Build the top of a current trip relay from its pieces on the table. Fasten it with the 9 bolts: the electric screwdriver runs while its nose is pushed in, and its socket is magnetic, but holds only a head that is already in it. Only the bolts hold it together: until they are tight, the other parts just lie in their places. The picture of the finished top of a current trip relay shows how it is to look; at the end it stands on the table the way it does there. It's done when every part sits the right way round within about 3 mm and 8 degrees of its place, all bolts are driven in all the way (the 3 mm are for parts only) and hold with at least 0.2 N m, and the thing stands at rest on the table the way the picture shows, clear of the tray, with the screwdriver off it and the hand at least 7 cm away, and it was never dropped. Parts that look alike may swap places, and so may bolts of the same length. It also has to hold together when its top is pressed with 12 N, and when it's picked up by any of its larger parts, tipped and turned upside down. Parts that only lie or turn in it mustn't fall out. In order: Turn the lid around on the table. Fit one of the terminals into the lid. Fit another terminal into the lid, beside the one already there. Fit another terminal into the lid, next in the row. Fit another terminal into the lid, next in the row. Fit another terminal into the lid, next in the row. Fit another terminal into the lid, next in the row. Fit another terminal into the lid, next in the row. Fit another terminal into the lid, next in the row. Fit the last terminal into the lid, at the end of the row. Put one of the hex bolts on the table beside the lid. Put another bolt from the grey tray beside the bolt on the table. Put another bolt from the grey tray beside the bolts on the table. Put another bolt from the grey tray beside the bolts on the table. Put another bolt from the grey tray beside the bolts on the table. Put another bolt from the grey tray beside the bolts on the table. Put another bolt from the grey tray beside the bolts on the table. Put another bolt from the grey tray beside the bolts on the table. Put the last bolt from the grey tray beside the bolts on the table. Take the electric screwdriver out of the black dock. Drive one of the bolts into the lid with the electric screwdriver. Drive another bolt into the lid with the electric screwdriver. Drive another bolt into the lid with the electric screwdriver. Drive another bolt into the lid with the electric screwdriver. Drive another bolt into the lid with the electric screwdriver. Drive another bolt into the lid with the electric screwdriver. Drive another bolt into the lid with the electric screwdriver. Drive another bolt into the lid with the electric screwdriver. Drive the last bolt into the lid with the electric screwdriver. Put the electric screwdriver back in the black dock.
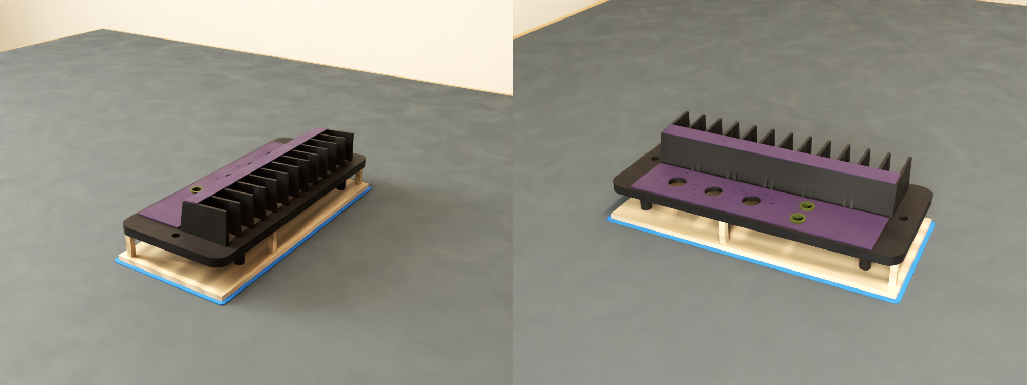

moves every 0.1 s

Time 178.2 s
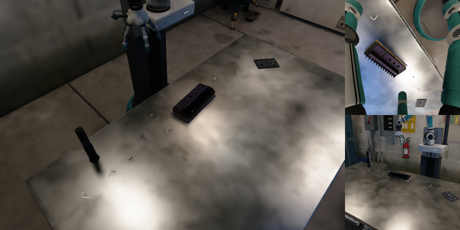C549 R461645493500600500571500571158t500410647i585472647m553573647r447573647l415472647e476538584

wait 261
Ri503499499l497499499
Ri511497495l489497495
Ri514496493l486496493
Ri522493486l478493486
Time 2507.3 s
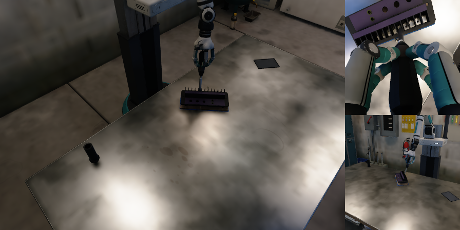C549 R538690503496596473480526595026t500480645i520494645m513518646r487518646l479494645e508540555

R497495484510499499500t497523486
R497496484510499498500t497523485r526465463
R497496484509500499500t497523485
R497496485508500499500t497523485
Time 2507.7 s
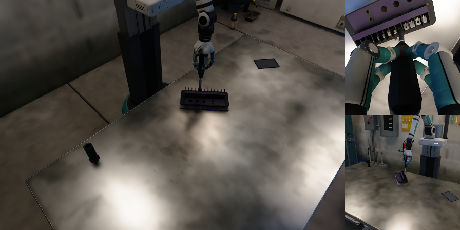C549 R538689497497599487480512597026t500480645i520494645m512518646r487518646l479494645e504542549

R498496485508500499500t497523485
R499497485508500499500t497523485
R499497486507500499500t497523485
R498498489505500499500t497523485
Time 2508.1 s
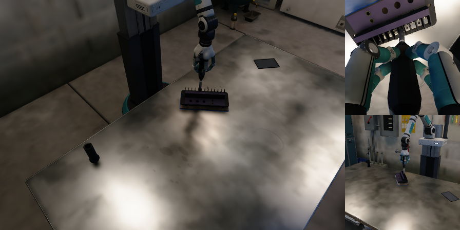C549 R538689491499600499481501598026t500480645i520494645m512518646r487518646l479494645e503545544

R498498494503500499500t497523485
R498498499501500500500t497523485
R499499503t497523485
R500499504t497523485
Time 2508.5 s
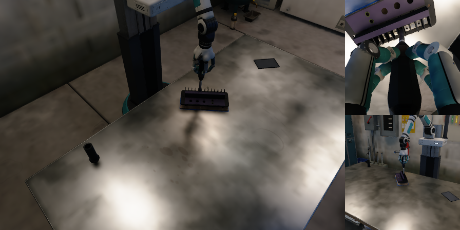C549 R537689489499600502480498598026t500480645i520494645m512518646r487518646l479494645e503546542

Rt497523485
Rt497523485
Rt497523485
Rt497523485
Rt497523485
Rt497523485
Rt497523485
Rt497523485
R499499501t497523485
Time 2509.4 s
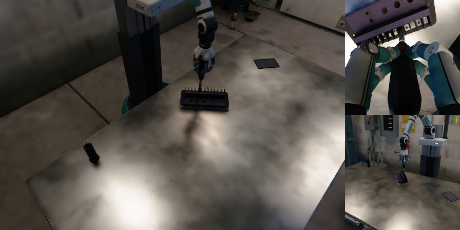C549 R537689490499600502480498598026t500480645i520494645m512518646r487518646l479494645e503546542

R499502501t497523485
R499504501t497523485
R498505500t497523485i469506478
R498506501t497523485
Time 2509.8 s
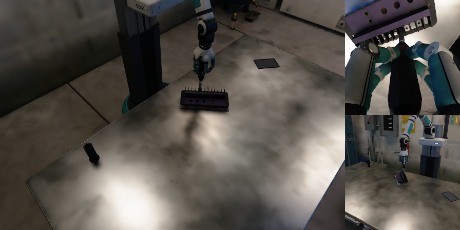C549 R537690490499600501480498598026t500480645i520494645m513518646r487518645l479494645e503547542

Rt497523485r526466464
R499503502t497523485
R498504502t497523485
R498505502t497523485
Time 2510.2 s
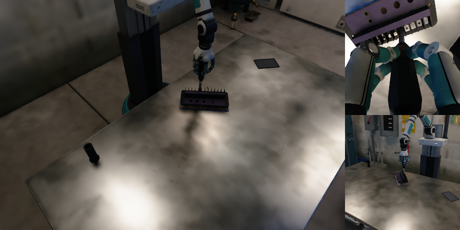C549 R537691490499600501480498598026t500480645i520494645m513518646r487518645l479494645e504547542

Rt497523485
Rt497523485
R498505501t497523486
Rt497523485
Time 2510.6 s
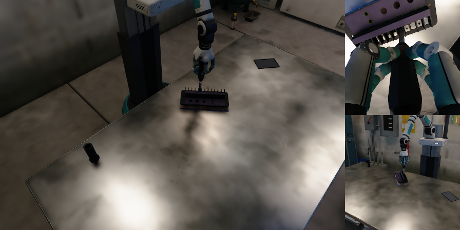C549 R537691490499600501480499598026t500480645i519494645m513518646r488518645l479494645e504548541

R498505502t497523485
Rt497523485
R498506502t497523486i469507479
Rt497523485r525465464
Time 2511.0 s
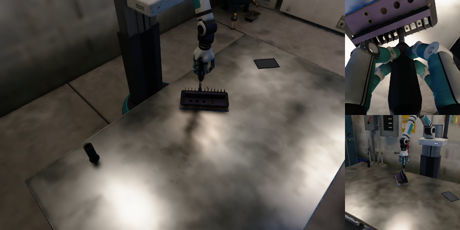C549 R537691490499600501480499598026t500480645i519494645m513518646r488518645l479494645e504548541

Rt497523485
Rt497523485
Rt497523485
Rt497523486l536519469
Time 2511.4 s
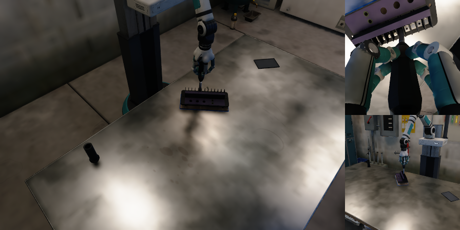C549 R537691490499600501480499598026t500480645i519494645m513518646r487518645l479494645e504548541

Rt497523486
R498505502t497523485m468470463
Rt497523485
R498505502t497523485
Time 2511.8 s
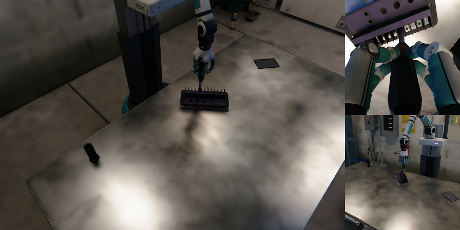C549 R537692490499600501480499598026t500480645i519494645m513518646r487518645l479494645e504548541

Rt497523485l536518469
R498506502t497523485
Rt497523485
Rt497523485
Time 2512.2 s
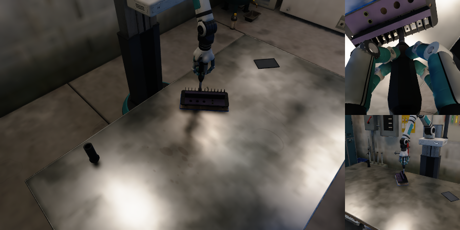C549 R537692490499600501480499598026t500480645i519494645m513518646r487518645l479494645e504548541

Rt497523485
Rt497523485
Rt497523485
R498506502t497523486
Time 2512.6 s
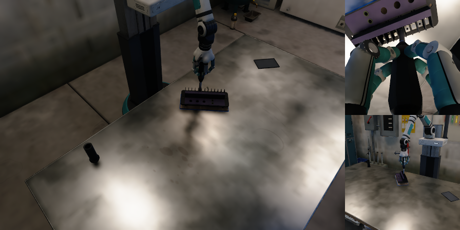C549 R538692490499600501480499598027t500480645i519491646m517515646r492520645l480498644e504548541

Rt497524485i470511479m464473463r522462461l541513462
Rt497524485i470513479m461474463r519460462l540510464
Rt497524485i469512478m463473463r520463465l535512471
Rt497524485l534514471
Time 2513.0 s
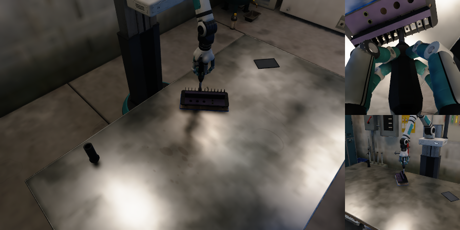C549 R537692490499600501480499598026t500480645i520494646m514517646r488518645l480494645e504548541

Rt497524485l534517471
Rt497524485i469508478m468471464l535518470
Rt497524485l535519470
Rt497524485r526466465
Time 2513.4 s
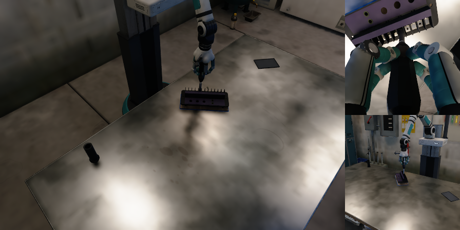C549 R538692490499600501480499598026t500480645i519496645m511518645r486517645l479492645e504548541

Rt499513494i483504491m484482486r515480486l521510488
R498503501500500500500t500499500i499500500m500499500r500499500l501500500
R499501501i501500500m500501500r500500501l500500501
R500499501499500499500m500501500r500500499l500500499
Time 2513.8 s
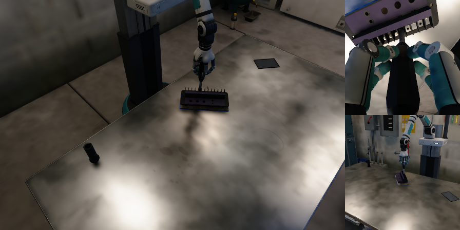C549 R538692490500600501480499598030t500478646i521495646m513519646r484519647l477491646e504548541

R500498502t500500499i500500499r500500499l500500499
Rt500499499i500500499m500501499r500500499
Rt500495500i504498500m502504500r498503500l496499500
Rt500502499i495499498m497494497r505496498l504503498
